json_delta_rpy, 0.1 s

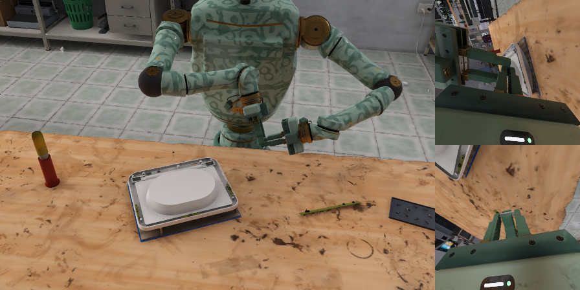R 387 89 152, 39 32 -86, -92 12 -37, 30. L 392 97 145, 1 -94 -35, 38 32 -87, 5. Base. Camera 1470 75 937, -79 -10 -60, -12 99 0

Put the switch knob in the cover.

{"right": {"grip": 0.24}, "left": {"position": {"x": -0.1, "y": 0.2, "z": -0.4}, "rotation": {"roll": 0.0, "pitch": 0.0, "yaw": 0.4}, "grip": 0.18}}
